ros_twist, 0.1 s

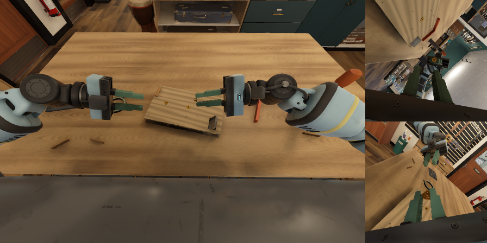R 460 -49 172, 0 98 -20, 58 16 80, 16. L 444 132 177, 11 -95 -30, 51 -21 83, 24. Base. Camera 201 1 473, 51 1 -86, 1 -100 0

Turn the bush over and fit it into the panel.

right_twist: {linear: {x: 0.089, y: -0.085, z: -0.080}, angular: {x: -1.26, y: 0.53, z: -0.21}}
right_gripper: {position: 0.000}
left_twist: {linear: {x: -0.028, y: 0.213, z: 0.000}, angular: {x: 1.24, y: 0.00, z: 0.49}}
left_gripper: {position: 0.024}
cmd_vel: {linear: {x: 0.000, y: 0.000}, angular: {z: 0.00}}
